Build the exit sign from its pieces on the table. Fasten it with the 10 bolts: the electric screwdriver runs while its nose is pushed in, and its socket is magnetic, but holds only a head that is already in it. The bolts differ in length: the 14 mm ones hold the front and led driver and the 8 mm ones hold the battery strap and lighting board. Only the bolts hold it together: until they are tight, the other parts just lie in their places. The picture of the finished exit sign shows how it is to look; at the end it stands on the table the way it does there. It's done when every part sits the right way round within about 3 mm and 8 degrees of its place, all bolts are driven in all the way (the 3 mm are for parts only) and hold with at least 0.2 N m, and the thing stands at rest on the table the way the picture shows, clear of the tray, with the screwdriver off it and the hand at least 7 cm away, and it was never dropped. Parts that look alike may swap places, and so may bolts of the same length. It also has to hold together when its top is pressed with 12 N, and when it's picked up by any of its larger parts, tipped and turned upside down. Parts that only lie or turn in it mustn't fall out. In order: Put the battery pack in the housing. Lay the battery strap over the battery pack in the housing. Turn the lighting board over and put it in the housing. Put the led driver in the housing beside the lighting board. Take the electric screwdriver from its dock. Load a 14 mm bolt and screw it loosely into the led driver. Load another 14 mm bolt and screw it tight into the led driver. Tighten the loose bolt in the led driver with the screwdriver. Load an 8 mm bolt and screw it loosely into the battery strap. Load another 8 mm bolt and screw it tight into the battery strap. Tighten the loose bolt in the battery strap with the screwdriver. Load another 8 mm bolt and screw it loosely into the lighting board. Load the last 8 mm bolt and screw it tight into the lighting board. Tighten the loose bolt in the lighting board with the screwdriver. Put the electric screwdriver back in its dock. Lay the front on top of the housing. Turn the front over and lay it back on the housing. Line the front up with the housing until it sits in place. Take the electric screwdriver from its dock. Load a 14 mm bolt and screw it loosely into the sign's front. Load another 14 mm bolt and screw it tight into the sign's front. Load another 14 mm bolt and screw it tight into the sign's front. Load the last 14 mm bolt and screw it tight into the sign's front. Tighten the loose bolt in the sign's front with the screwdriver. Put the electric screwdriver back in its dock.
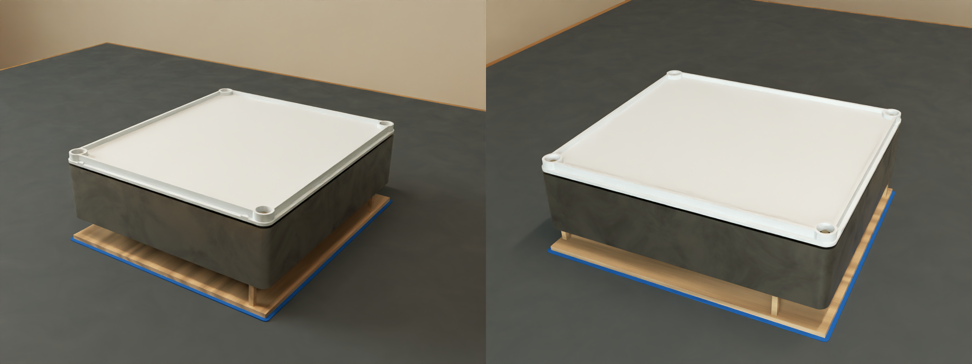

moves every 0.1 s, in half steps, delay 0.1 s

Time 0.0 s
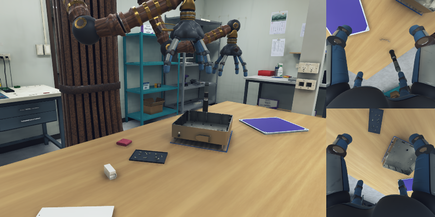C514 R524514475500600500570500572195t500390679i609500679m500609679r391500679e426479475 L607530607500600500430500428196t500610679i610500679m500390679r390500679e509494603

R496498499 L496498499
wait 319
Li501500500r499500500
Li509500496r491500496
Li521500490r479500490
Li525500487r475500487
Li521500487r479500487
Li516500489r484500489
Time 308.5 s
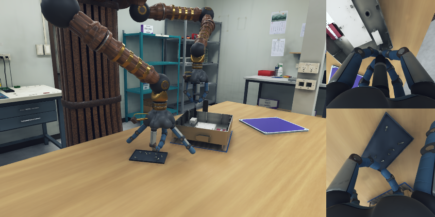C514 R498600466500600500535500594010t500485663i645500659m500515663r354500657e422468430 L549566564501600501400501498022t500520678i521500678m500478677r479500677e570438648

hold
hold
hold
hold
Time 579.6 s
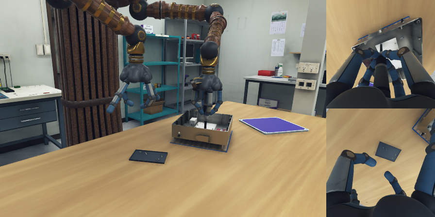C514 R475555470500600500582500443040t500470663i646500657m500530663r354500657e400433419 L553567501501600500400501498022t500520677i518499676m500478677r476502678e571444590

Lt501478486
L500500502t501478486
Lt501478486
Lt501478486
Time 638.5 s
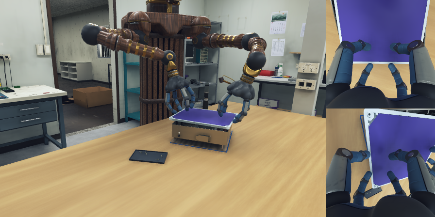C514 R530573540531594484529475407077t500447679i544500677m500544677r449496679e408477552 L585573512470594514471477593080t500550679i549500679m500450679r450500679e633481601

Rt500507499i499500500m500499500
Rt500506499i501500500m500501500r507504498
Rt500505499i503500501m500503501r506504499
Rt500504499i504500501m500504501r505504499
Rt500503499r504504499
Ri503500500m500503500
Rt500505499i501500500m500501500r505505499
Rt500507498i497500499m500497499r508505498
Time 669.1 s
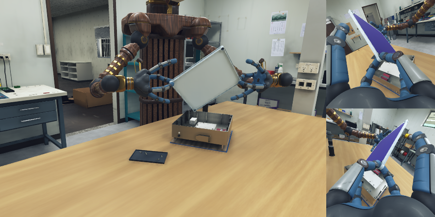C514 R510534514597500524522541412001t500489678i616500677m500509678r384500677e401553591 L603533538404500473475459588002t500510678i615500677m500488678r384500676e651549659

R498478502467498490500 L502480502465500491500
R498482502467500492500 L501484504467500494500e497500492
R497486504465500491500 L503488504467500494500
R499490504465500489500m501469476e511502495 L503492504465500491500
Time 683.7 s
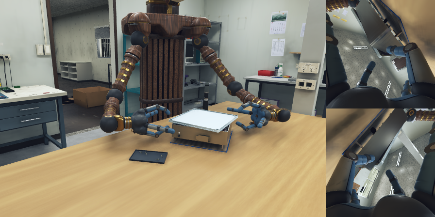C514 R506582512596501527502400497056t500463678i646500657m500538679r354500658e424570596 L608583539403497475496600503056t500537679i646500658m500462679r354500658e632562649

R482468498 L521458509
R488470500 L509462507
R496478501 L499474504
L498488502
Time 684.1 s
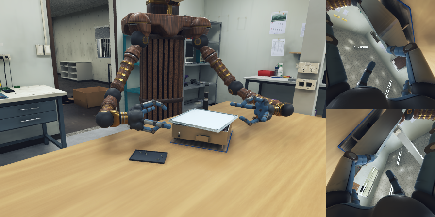C514 R502575512596501527502400497056t500463678i646500657m500538679r354500658e421569596 L612575541403498475497600503056t500537679i646500658m500462679r354500658e635561652

hold
hold
hold
Lt500502501m500499501
Lt500515504i494500505m500486504r506500505
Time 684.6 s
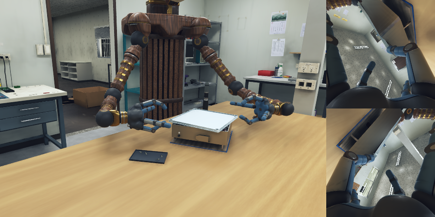C514 R502575512596501527502400497056t500463678i646500657m500538679r354500658e421569596 L612574541403497475496600503056t500537679i646500658m500462679r354500658e635561652

Lt500539507i482500513m500461506r519500513
Lt500558502i471500518m500445502r525500516
Lt500554496i471500516m500444496r527500514
Lt500534494m500462494
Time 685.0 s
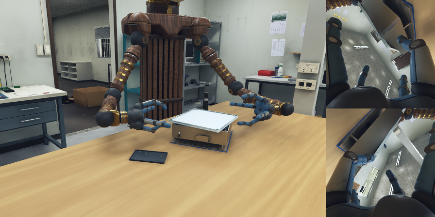C514 R502575512596501527502400497056t500463678i646500657m500538679r354500658e421569596 L612574541403497475496600503149t500586685i624500673m500418685r379500676e635561652

Lt500515495
Lt500505498
hold
Li499500500
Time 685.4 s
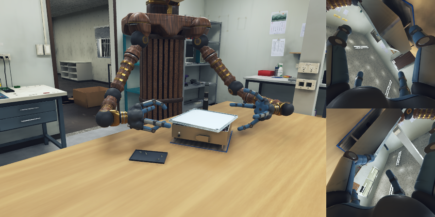C514 R502575512596501528502400497056t500463678i646500657m500538679r354500658e421569596 L612574541403497475496600503196t500610679i611500679m500391679r390500679e635561652

Rt500495502i498500502m500504502r502500502
Rt500476507i489500509m500523506r511500509
Rt500454506i476500516m500548505r524500516
Rt500444500i469500518m500558499r529500517
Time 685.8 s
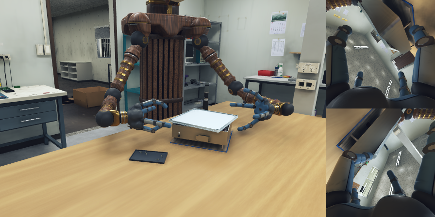C514 R502575512596501528502400497084t500448684i640500662m500551683r360500663e421569596 L612574541403497475496600503196t500610679i610500679m500390679r390500679e635561652

Rt500455494i474500513m500550494r526500512
Rt500473494r515500506
Rt500486497
Rt500493498r502500501
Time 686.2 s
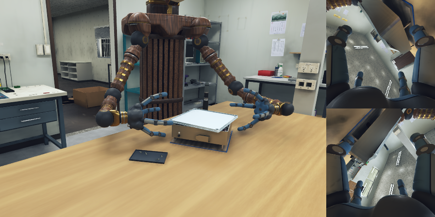C514 R502575512596501527502400497195t500393680i611500678m500607679r389500678e421569596 L612574541403497475496600503196t500610679i610500679m500390679r390500679e635561652

Rt500497499
Rt500500499
Rt500501500
hold
R499492504t500506500i494500500m500495500r506500500 L499490504t500494500i495500500m500505500r505500500
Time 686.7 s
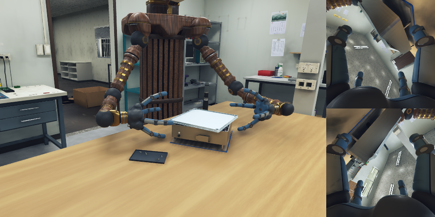C514 R502575512596501528502400497195t500389678i610500679m500609679r390500679e421569596 L612574541403497475496600503196t500610679i610500679m500390679r390500679e635561652

R499476504t500512500i489500500m500489500r511500500 L499476504t500489500i489500500m500510500r511500500
R501454504502502502500t500512500i488500500m500488500r512500500 L496456503502498498500t500488500i489500500m500511500r511500500e509498509
R504426501505502505500t500509500i488500500m500489500r512500500 L492436503504494497500t500491500i489500499m500510499r510500499
R508414497511502511500t500506500i488500500m500489500r512500500e476478483 L485428506511490493500t500494500i489500499m500510499r510500499
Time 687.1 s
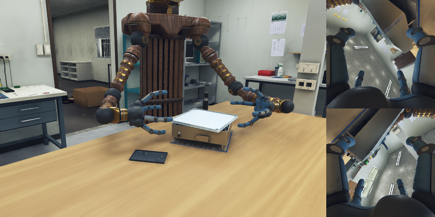C514 R503570512596502527503400496179t500401679i599500679m500599679r401500679e421569597 L611569541403498474497600504180t500600679i600500679m500400680r400500680e635562654

R517424496517504522500t500505500i488500500m500489500r512500500 L478432511519484490500t500495500i489500500m500510500r511500500
R523442495522506531500t500506500i488500500m500489500r512500500 L474444517526478489500t500495500i488500500m500512500r512500500
R525462493528506534500t500507500i488500500m500489500r512500500 L473460519528476488500t500493500i487500500m500512500r512500500e495522552
R527476491530506536500t500508500i488500500m500489500r512500500 L471474518530476486500t500492500i488500500m500511500r511500500
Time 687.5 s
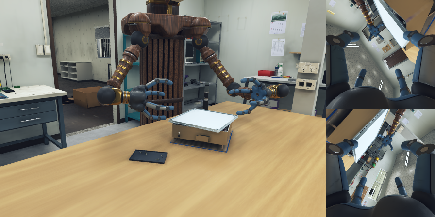C514 R506555510596514525519403484158t500409679i585500679m500586679r415500679e415563593 L607555542408510463503598518160t500592679i586500679m500413679r413500679e635566664

R529486492529508538500t500509500i488500500m500488500r512500500 L469482518530476486500t500491500i488500500m500512500r512500500
R529492492527508538500t500509500i488500500m500488500r512500500e482448453 L467488518528474488500t500491500i488500500m500512500r512500500
R529494492527510538500t500509500i488500500m500488500r512500500 L468492516528474486500t500491500i488500500m500512500r512500500
R527494491527512538500t500509500i488500500m500488500r512500500 L470494514530476486500t500491500i488500500m500512500r512500500
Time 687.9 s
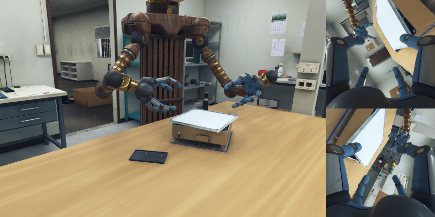C514 R512552508590536526544419461133t500419679i571500679m500572679r430500679e410553583 L601552545418530451508591542134t500581679i571500679m500427679r427500679e633570673

R530494490527514538500t500509500i488500500m500488500r512500500 L470496512530476486500t500491500i488500500m500512500r512500500
R532494490525514538500t500511500i488500500m500488500r512500500 L470498512530476486500t500490500i488500500m500512500r512500500
R532494490523516539500t500512500i494500500m500488500r505500500e509434445 L470496512530476486500t500488500i489500500m500512500r512500500
R530494490521520539500t500512500i495500500m500494500r505500500 L470496514530476484500t500488500i495500500m500505500r505500500
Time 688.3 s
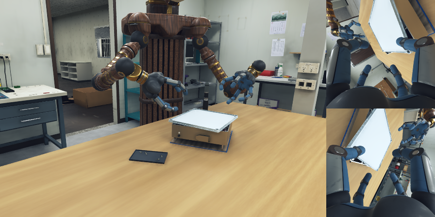C514 R518552506579555528559445442107t500431679i556500679m500558679r444500679e410541572 L594552547433550446507577563109t500570679i557500679m500441679r442500679e634570675

R529494492521520539500t500512500i496500500m500496500r504500500 L468494514530476484500t500488500i496500500m500505500r505500500
R531494492519522539500t500504500i499500500r501500500 L466494514530476486500t500488500e534464458
R531496492517524539500t500506498i488500497m500488497r511500497 L466496512530476486500t500495499i489500498m500511498r511500498
R531498492515526538500t500514496i477500493m500477493r523500493e537434452 L466498512530474484500t500487496i478500493m500523493r523500493
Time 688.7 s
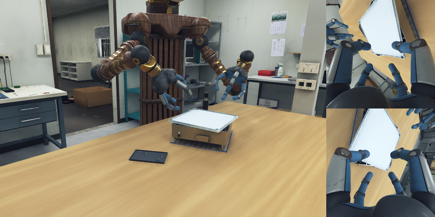C514 R525552503563573527561475425086t500445679i551500679m500551679r449500679e414527561 L588552550450570449501560580086t500554679i550500679m500449679r449500679e639564669

R531498494515526538500t500521493i468500488m500469488r532500488 L466500512530474484500t500498500i502500500m500499500r499500500
R529496494513526538500t500516496i481500493m500481493r520500493 L468504512530476486500i509500502
R531498494511526538500t500492504i519500506m500519506r481500506 L470508510530478486500e521442430
R531502492511526538500 L472520510528480488500e536428440
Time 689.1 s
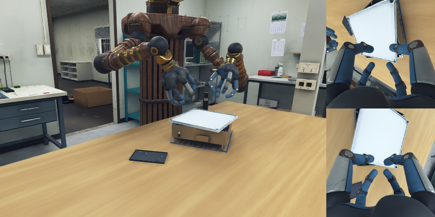C514 R530553501545586526548501413039t500464673i523500669m500523669r477500669e423513551 L581553552468585459489540591073t500548678i544500677m500456678r456500678e643555655

R529508494511526538500 L477538509521484491500e533440462
R525520495510522532500 L485554508515488494500
R519538494507516525500 L493562507506494497500e493512507
R511556495504512517500 L495556505502498498500
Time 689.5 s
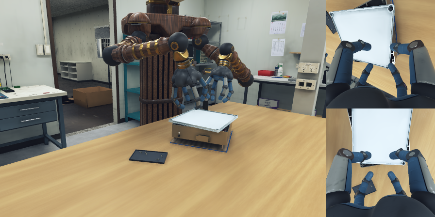C514 R536556499525593528528520406078t500450679i549500678m500548679r451500678e437503545 L577562554480594471480525595079t500549679i550500679m500450679r451500679e648545646

R504564499501506508500e526520499 L499538504
R500560502 L497522504
R499542504
R499522504
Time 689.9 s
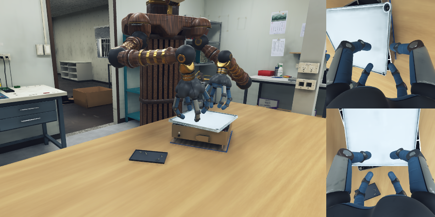C514 R537569498519594529521525405079t500450679i549500679m500549679r450500679e443507544 L576571554481594472479524595080t500549679i550500679m500450679r451500679e647549649

hold
hold
hold
hold
hold
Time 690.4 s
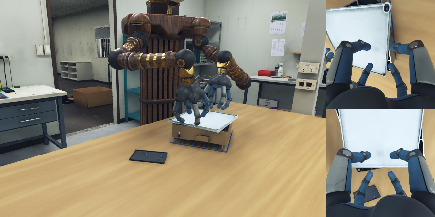C514 R537572498519594528521524405079t500450679i549500679m500549679r450500679e443508545 L576571554481594472479524595080t500549679i550500679m500450679r451500679e647549650

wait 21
R502500502 L500502502
R503506504 L500508500
R503512504 L498514498498500502500
R503514504 L496518497
R503514504 L498516500
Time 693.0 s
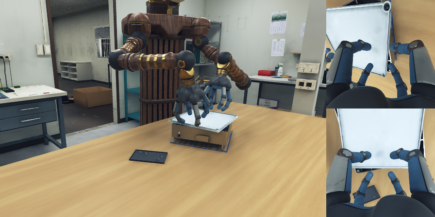C514 R538574498519594528521524405079t500450679i549500679m500549679r450500679e443509545 L576573554481594471479525595080t500549679i550500679m500450679r451500679e646551650

R502512502 L498510502
R500508502 L498506502
R501502504 L498502500
R503498506 L496500497
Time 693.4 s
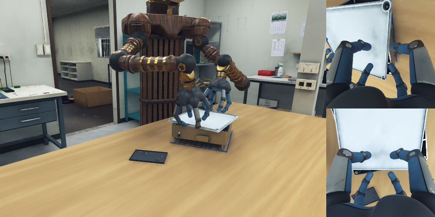C514 R538577499519594528521524405079t500450679i549500679m500549679r450500678e444511545 L576576553480594471479525594080t500549679i550500679m500450679r451500679e645552652

R505498509 L493500493
R507500509 L493500491
R507500511500500498500e504498501 L493500493
R508500513r500500501 L493500493r500498500
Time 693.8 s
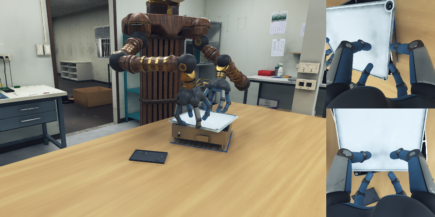C514 R539577500519594528521524405080t500450679i549500679m499550679r450500678e444511545 L575576552481594471479525594080t500549679i550500679m500450679r450502679e645552650

R510502515m502499500 L493500491r501496500
R510502515r503497501 L491502489
R512504518m505496499r504495500 L487502488t500498499r500494500
R512504518m506495499r506494500 L486502486t500494498i496500499m500504499r505494499
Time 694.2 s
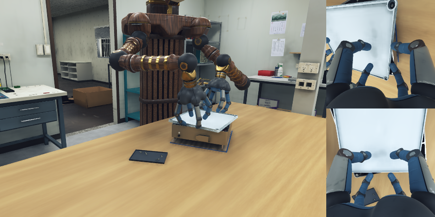C514 R540576501518594527521523405084t500450679i549500679m496554680r446505679e444510545 L574576551481594472479524595083t500553679i550500679m500450679r448505679e644550648

R512506518m507493499 L486502486t500490498i490500498m500510498r511494498
R514506518m508491498r509492499 L487502488t500483496i484500495m500517495r520493495
Rm509490498r511491499 Lt500476493i478500492m500522492r529493491
R512506518m509488498r512491498 Lt500477493i485500494m500515494r527493492
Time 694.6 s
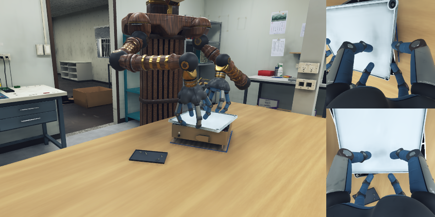C514 R540576501518595526520522405086t500450679i549500679m494556680r444508680e444510545 L574576550482595473480523595077t500555679i541500676m500459677r446507678e644549646

Rm510486497r514489498 Lt500482495i496500499m500504499r522493494
Rm511484497r516487497 Lt500489497i508500503m500492503r512492497
Rm512482497r517486497 Lt500492498i512500505m500488505r508492498
Rm513481496r518484496 Lt500494498i512500504m500488504r505492499
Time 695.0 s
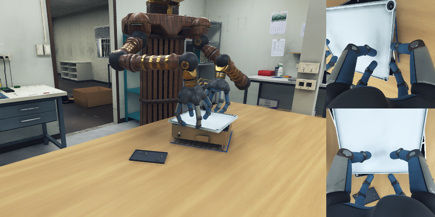C514 R540576501518595525520522404088t500450679i549500679m493558680r443509680e443510545 L573577550482595474480523595061t500551679i530500673m500470673r452508677e644550646

Rm513479496r520483496 L489498491t500495499i510500503m500490503r503492500
Rm514478495r521483495 Lt500495499i507500502m500493502r501491500
Rm515478494r521482494
Rm515477493r522481494 Lt500490498i499500500m500501500r508490499
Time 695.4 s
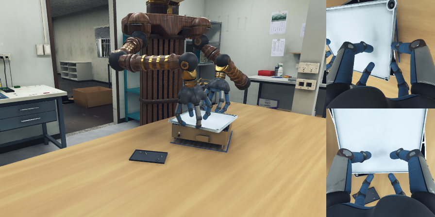C514 R540576501518595525520521404086t500450679i549500679m495556680r445507680e443510545 L573577550482595473480523595077t500554679i543500677m500457677r449510678e644550646

Rm516478493r521481494 Lt500485497i492500498m500508498r514491497
Rm516478493r521480494 Lt500480495i486500495m500514495r521491495
Rm516477492r522479493
Rm516477492r522479493 Lt500482495i495500498m500504498r518491495
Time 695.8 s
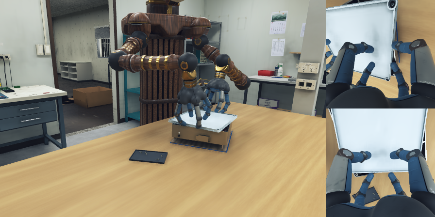C514 R540576500518595525520521404084t500450679i549500679m498553680r447505679e443510545 L573577550482595474480523595073t500556679i537500675m500463676r448509678e644550646

Rm516477492r522478492 Lt500485497i504500502m500496502r514491497
Rm516477492r522477492 Lt500488497i509500503m500491503r510492498
Rm516477492r523477492 Lt500490498i510500503m500491503r508492499
Rm516477492r523477491 Lt500491498i508500502m500492502r506491499
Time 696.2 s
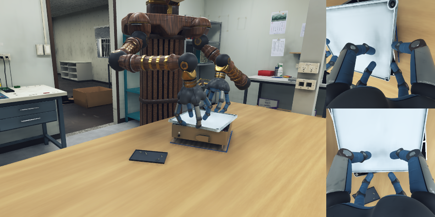C514 R540576500518595525520521404081t500450679i549500679m498551679r448503679e443510545 L573577550482595474480523595071t500555679i536500675m500464675r449509678e644550646

Rm517478492 Lt500489498i503500501m500497501r508491499
Rr524478491 Lt500485497i496500499m500504499r513490498
Lt500480495i489500496m500511496r519490495
Rm518480492r524479490 Li489500496m500511496r520490495
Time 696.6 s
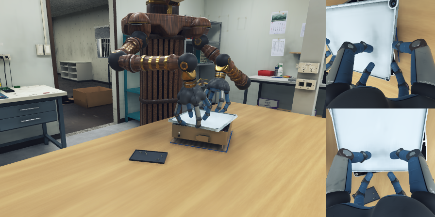C514 R539576500518595525520521404079t500450679i549500679m498549679r448500679e443510545 L574576550482595474481523595078t500557680i541500676m500459677r449510678e644549646

Li494500498m500506498r519490495
Rr525480490 Lt500482496i501500501m500499501r516490496
Lt500484496i505500502m500495502r514491497
Rm519481492 Lt500486497i506500503m500493503r512491498
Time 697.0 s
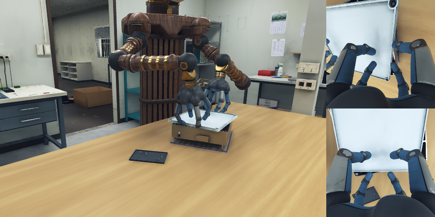C514 R539576500518595525520521404079t500450679i549500679m499548679r449500679e443510545 L574577550482595474481522595069t500556680i533500674m500467674r449509678e644549646

Rr525480490 Lt500487497i506500502m500493502r510491498
Li505500501r509490498
Rr525480490
Rm518482493 Lt500485497i499500500m500502500r512490498
